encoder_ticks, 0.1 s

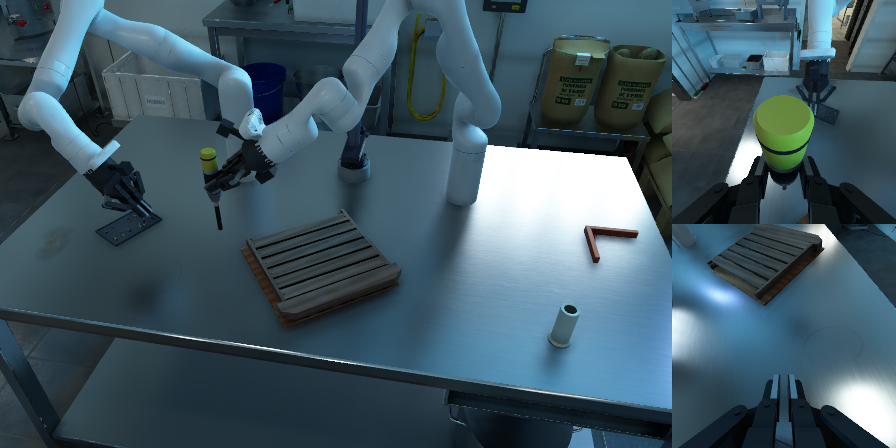R joints -70 56 -54 93 8 66 96, 441 -460 127, 0 62 -78, 97 -19 -15, 8. L joints 37 36 5 83 -70 46 -82, 519 -208 288, 7 -81 -59, -100 -8 -1, 31. Camera 1415 219 914, -78 -15 -61, -19 98 0
1252,2681,1437,3106,2142,2800,3144,8,2463,2463,2106,2993,1247,2566,1120,31

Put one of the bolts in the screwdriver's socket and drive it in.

1248,2631,1468,3123,2176,2779,3115,9,2463,2462,2106,2994,1247,2566,1120,0
